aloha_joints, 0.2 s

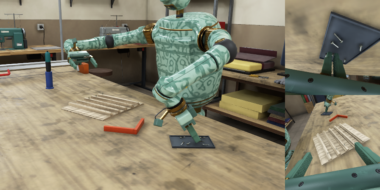R joints 75 66 -64 83 -61 90 -113, 534 -277 166, 0 92 -40, 100 0 0, 110. L joints 103 51 -117 62 -128 119 -60, 491 514 26, -48 26 -84, -49 -87 0, 6. Torso joints 213. Base. Camera 1206 1175 439, -57 -78 -26, -81 58 2
[1.802, 0.890, -2.043, 1.076, -2.240, 2.082, -1.046, 0.06, 1.311, 1.144, -1.123, 1.447, -1.073, 1.564, -1.965, 1.00, 0.213, 0.000, 0.000, 0.000]

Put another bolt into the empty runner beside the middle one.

[1.874, 0.920, -2.053, 1.133, -2.235, 2.128, -1.089, 0.00, 1.311, 1.144, -1.123, 1.447, -1.073, 1.565, -1.966, 1.00, 0.213, 0.000, 0.000, 0.000]
